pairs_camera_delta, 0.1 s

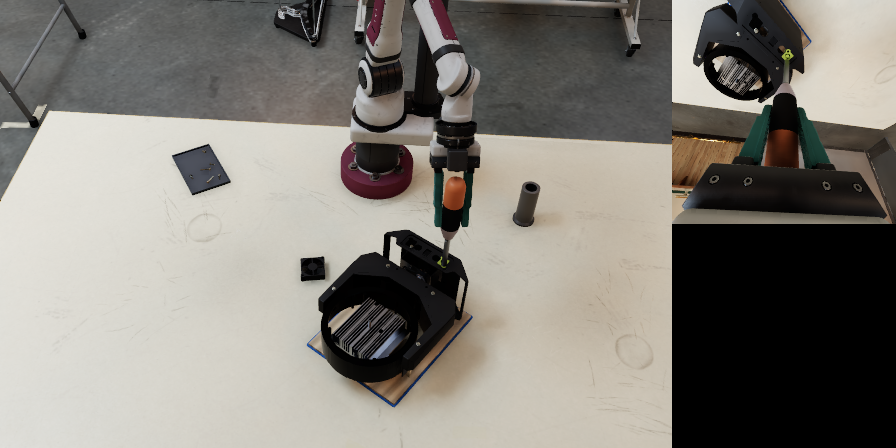R 202 -8 1354, 0 94 34, 100 0 -1, 35. Camera 1267, 0 -68 -73

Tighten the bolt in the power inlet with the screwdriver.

position x=+0 y=+4 z=+4 rotation rx=+0.1 ry=+0.1 rz=+0.0 grip=-10
